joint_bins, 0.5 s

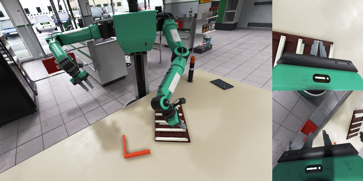R joints 79 77 -94 112 -76 64 -151, 483 -358 189, 0 41 -91, 0 91 41, 33. L joints 67 5 -86 37 42 -91 122, 762 212 51, 7 60 -80, 99 -11 0, 6. Torso joints 689. Base. Camera 1260 6 643, -84 -5 -55, 1 99 -11

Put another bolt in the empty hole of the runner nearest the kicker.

128 128 128 128 128 128 128 75 126 126 128 125 127 130 128 13 128 128 128 128
